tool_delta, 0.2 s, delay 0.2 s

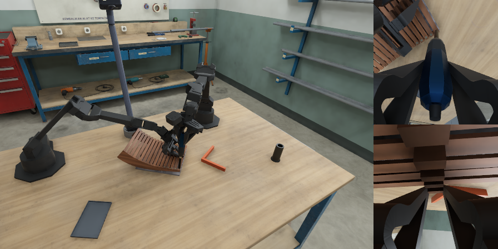R 5 700 806, 69 71 -13, 18 0 98, 17. L 1 553 719, -21 96 -16, 71 3 -70, 27. Camera 751, 2 54 84, 100 -4 0

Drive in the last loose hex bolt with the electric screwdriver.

R500500500500500500490 L500500500500500500490
